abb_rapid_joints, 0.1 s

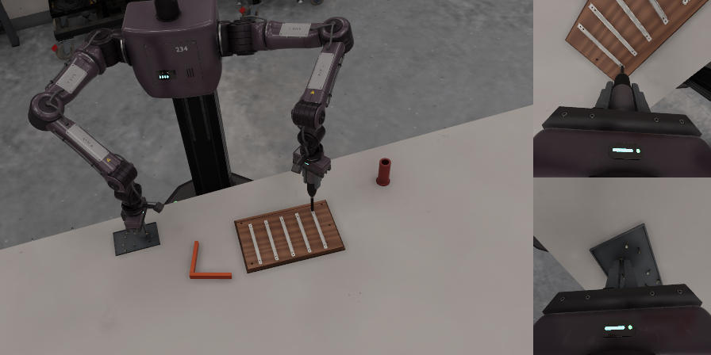R joints 89 30 -123 91 -57 -2 -113, 469 -161 777, 0 -1 -100, 99 -10 0, 7. L joints 123 72 -135 103 -74 6 79, 430 409 926, 0 0 -100, -64 -77 0, 32. Torso joints 740. Base. Camera 1642 324 2324, -66 -3 -75, 3 100 -7
T_ROB_R: MoveAbsJ [88.6,29.6,-123.4,90.6,-56.7,-2.3,-113.1], vmax, fine, tool0;
T_ROB_R: g_MoveTo 6.6;
T_ROB_L: MoveAbsJ [123.0,72.1,-135.5,103.3,-74.4,6.5,78.5], vmax, fine, tool0;
T_ROB_L: g_MoveTo 31.8;
Set_torso [740.0];
Set_base [0.0,0.0,0.0];

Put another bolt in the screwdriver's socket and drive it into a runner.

T_ROB_R: MoveAbsJ [88.4,29.4,-123.5,90.3,-56.6,-2.2,-113.2], vmax, fine, tool0;
T_ROB_R: g_MoveTo 8.3;
T_ROB_L: MoveAbsJ [122.4,71.8,-135.6,103.2,-73.8,6.1,78.6], vmax, fine, tool0;
T_ROB_L: g_MoveTo 0.0;
Set_base [-0.1,0.0,0.0];
